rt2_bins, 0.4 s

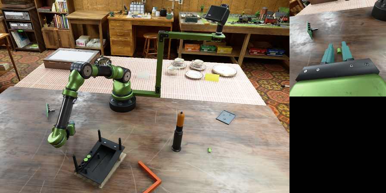R 273 -232 806, -88 -23 -41, -25 97 0, 28. Camera 1036 231 1515, -83 -7 -55, -10 99 2

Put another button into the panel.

0 128 128 122 127 129 139 180
